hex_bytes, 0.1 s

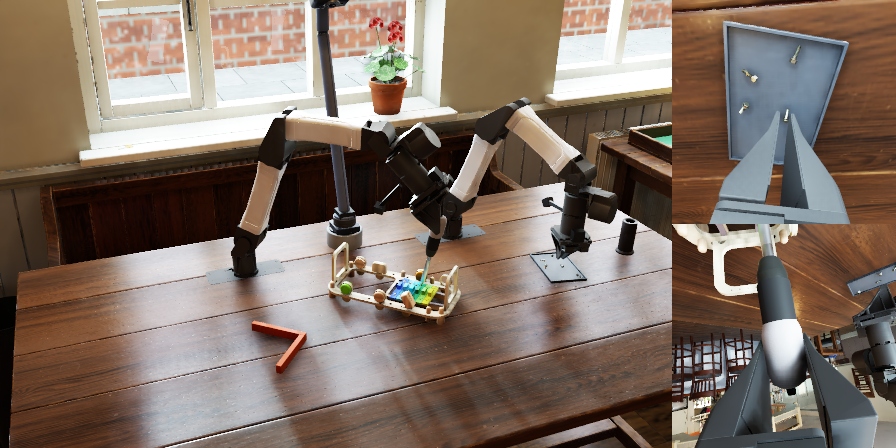R 227 754 1521, 67 72 -20, 29 0 96, 34. L 579 918 1683, 0 100 0, 100 0 8, 10. Camera 952, 0 44 90, 100 1 0

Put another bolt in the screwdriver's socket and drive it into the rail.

80880080A800800800AE3800800800800800800DE8
